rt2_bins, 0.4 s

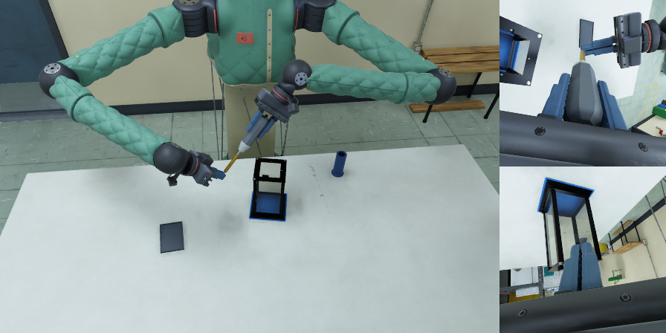R 687 -168 209, -30 64 -71, -90 -43 0, 2. L 633 -52 337, 29 -61 -74, -10 -79 61, 32. Base. Camera 1534 -140 1114, -69 5 -72, 8 100 -1

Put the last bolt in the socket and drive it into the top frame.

0 129 126 131 92 111 129 255 128 128 128 121 143 147 214 128 128 128
